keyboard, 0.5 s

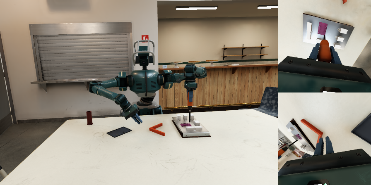R -10 397 1059, 61 79 4, -78 59 20, 9. L 339 256 1082, 0 100 0, 0 -1 100, 34. Base. Camera 467, -1 18 98, 100 4 0

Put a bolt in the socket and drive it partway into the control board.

R> a77 f10 s33 i20 e44 j20 L> x34
